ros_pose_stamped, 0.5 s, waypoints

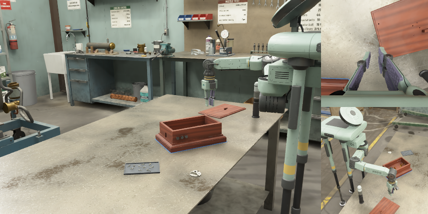R 690 -318 854, 0 0 -100, -51 -86 0, 21. Base. Camera -125 1384 1359, 55 -79 -27, -82 -57 -3
pose: {position: {x: 0.6905, y: -0.3182, z: 0.8543}, orientation: {x: -0.964, y: 0.267, z: 0.000, w: 0.002}}
gripper: {position: 0.0210}
base: {forward: 0.0000, left: 0.0000, turn_left: 0.000}

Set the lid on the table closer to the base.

pose: {position: {x: 0.6671, y: -0.4365, z: 0.8273}, orientation: {x: -0.763, y: 0.647, z: -0.001, w: 0.002}}
